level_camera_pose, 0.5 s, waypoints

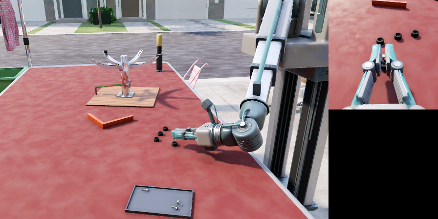R 44 410 843, -80 25 54, 56 0 83, 6. Base. Camera 456, 0 36 93, 100 0 0
R511602461420525554556500583006 B500500500

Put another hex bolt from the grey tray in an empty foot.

R511604461420525555556496583004
